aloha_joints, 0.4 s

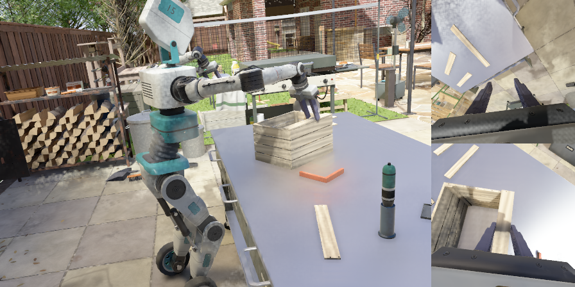R joints 106 64 -106 89 -88 64 13, 589 -385 964, 42 9 -90, 21 -98 0, 41. L joints 101 75 -79 117 -101 89 -100, 491 373 1058, 49 8 -86, -57 78 -25, 62. Torso joints 337. Base. Camera -510 -1677 1380, 40 87 -29, 89 -44 -11
[1.770, 1.309, -1.381, 2.042, -1.761, 1.557, -1.737, 0.49, 1.853, 1.115, -1.843, 1.548, -1.540, 1.123, 0.220, 0.32, 0.337, 0.000, 0.000, 0.000]

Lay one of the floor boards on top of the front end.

[1.771, 1.309, -1.381, 2.041, -1.760, 1.557, -1.737, 0.49, 1.851, 1.119, -1.843, 1.550, -1.541, 1.120, 0.219, 0.44, 0.337, 0.000, 0.000, -0.001]
